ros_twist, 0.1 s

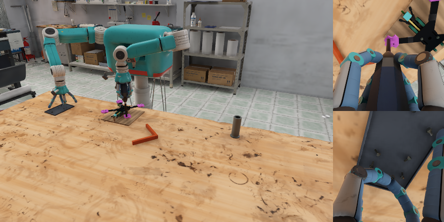R 442 -321 22, 3 -2 -100, -48 -88 0, 0, tips 0 -5 111, 85 0 118, 0 6 111, -76 0 121. L 486 163 174, 1 1 -100, -12 -99 -1, 27, tips 0 20 122, 21 0 122, 0 -20 122, -20 0 122. Base. Camera 1450 790 635, -83 -34 -44, -38 93 0

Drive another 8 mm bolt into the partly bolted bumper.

right_twist: {linear: {x: 0.000, y: 0.000, z: 0.000}, angular: {x: 0.00, y: 0.00, z: 0.00}}
right_gripper: {position: 0.000}
right_thumb: {thumb_x: 0.000, thumb_y: 0.000, thumb_z: 0.000}
right_index: {index_x: 0.000, index_y: 0.000, index_z: 0.000}
right_middle: {middle_x: 0.000, middle_y: 0.000, middle_z: 0.000}
right_ring: {ring_x: 0.000, ring_y: 0.000, ring_z: 0.000}
left_twist: {linear: {x: 0.000, y: 0.000, z: 0.000}, angular: {x: 0.00, y: 0.00, z: 0.00}}
left_gripper: {position: 0.013}
left_thumb: {thumb_x: 0.000, thumb_y: 0.000, thumb_z: 0.000}
left_index: {index_x: 0.000, index_y: 0.000, index_z: -0.010}
left_middle: {middle_x: 0.000, middle_y: 0.000, middle_z: 0.000}
left_ring: {ring_x: 0.000, ring_y: 0.000, ring_z: 0.000}
cmd_vel: {linear: {x: 0.000, y: 0.000}, angular: {z: 0.00}}
